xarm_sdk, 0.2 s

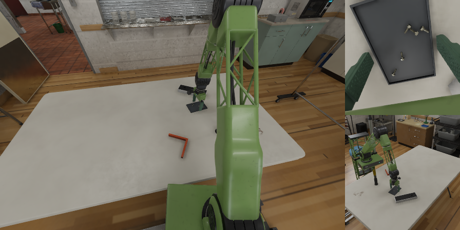R 790 25 24, 1 1 -100, 93 36 1, 101. Base. Head 2 48. Camera 19 197 746, 67 2 -74, 3 -100 0
arm.set_servo_cartesian([789.7, 24.7, 24.1, 179.4, -0.2, 111.4])
arm.set_gripper_position(824)
base.move(0.0, 0.0, 0.0)
head.move(1.9, 47.9)

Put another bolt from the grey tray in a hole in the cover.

arm.set_servo_cartesian([790.0, 24.7, 51.1, 180.2, -1.0, 107.9])
base.move(0.0, 0.1, 0.0)
